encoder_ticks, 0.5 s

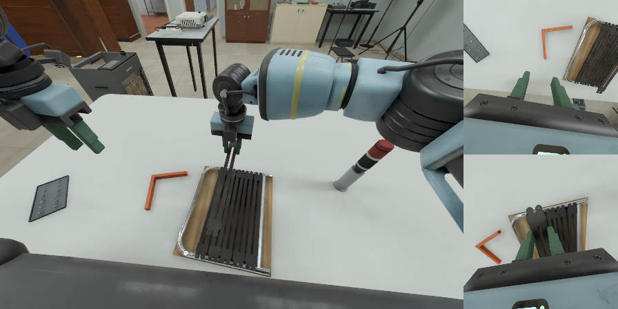R joints 130 3 -105 75 -75 79 75, 533 35 151, 0 1 -100, -9 -100 -1, 27. L joints 124 68 -69 121 106 -111 -129, 397 330 286, 0 0 -100, -11 -99 0, 43. Torso joints 380. Base. Head 5 50. Camera 201 8 518, 64 5 -76, 9 -100 0
3529,2085,856,2904,1193,2951,2897,27,3463,2822,1267,3429,3256,782,576,43,380,0,0,2048,2104,2613

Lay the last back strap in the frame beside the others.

3528,2086,856,2904,1194,2951,2896,21,3463,2820,1267,3429,3256,782,578,43,380,-21,60,2048,2103,2613
